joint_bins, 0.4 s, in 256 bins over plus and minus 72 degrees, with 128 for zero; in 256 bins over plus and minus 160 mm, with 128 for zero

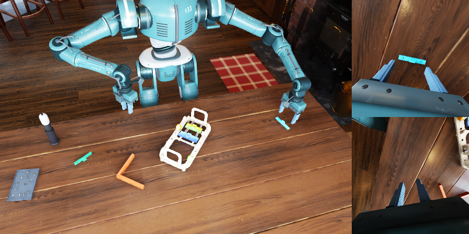R joints 58 72 -74 128 74 -84 -70, 335 -286 152, 0 0 -100, 82 58 0, 31. L joints 62 57 -78 58 83 -73 -78, 499 498 66, -1 0 -100, -98 -21 1, 78. Torso joints 436. Base. Camera 1286 -341 1074, -66 20 -72, 27 96 2

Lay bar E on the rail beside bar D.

128 128 128 128 128 128 128 71 125 128 128 128 127 131 129 79 128 128 128 128
